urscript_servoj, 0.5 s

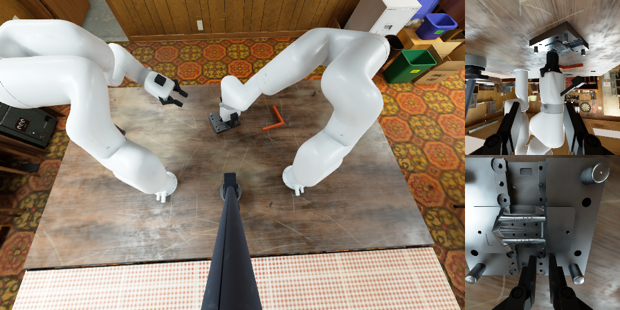R joints 31 14 13 134 -6 32 -154, 381 -17 47, 0 0 -100, 38 -92 0, 16. L joints 28 11 -41 125 52 93 34, 429 219 190, -30 -81 -51, 94 -34 0, 52. Camera -104 -3 782, 36 -2 -93, -5 -100 0
servoj([0.5388, 0.2471, 0.2287, 2.3314, -0.1078, 0.5644, -2.6821]) # right
rq_move(210) # right
servoj([0.4923, 0.1997, -0.7232, 2.1797, 0.9102, 1.6304, 0.5990]) # left
rq_move(107) # left

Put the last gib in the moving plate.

servoj([0.4936, 0.1397, 0.2147, 2.3601, -0.0502, 0.6384, -2.6576]) # right
rq_move(95) # right
servoj([0.4927, 0.1982, -0.7233, 2.1806, 0.9098, 1.6289, 0.5989]) # left
